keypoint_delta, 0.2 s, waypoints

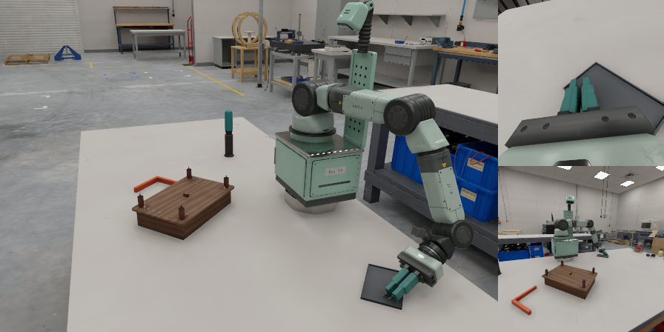R 359 638 772, -76 46 -46, -51 0 86, 10. Camera 659, 0 37 93, 100 -1 0

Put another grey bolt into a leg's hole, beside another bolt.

R499499500496502508507502491
